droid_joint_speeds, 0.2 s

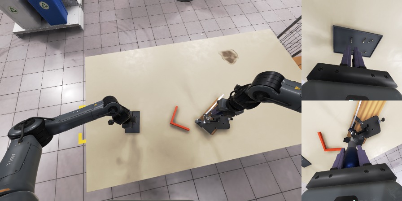R joints 105 65 -125 117 -68 -4 -26, 393 -358 218, 1 -1 -100, -25 -97 1, 35. L joints 49 36 -85 98 -65 -32 53, 374 121 44, 3 -13 -99, 100 3 3, 11. Torso joints 506. Base. Head 0 69. Camera 216 0 852, 36 0 -93, 0 -100 0

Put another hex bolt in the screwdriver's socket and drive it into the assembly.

[-0.13, -0.02, -0.03, -0.08, 0.12, -0.08, -0.07, 1.00, 0.01, -0.18, 0.04, -0.11, -0.37, -0.14, 0.83, 0.85, 0.003, 0.000, 0.000, 0.00, 0.00, 0.00]
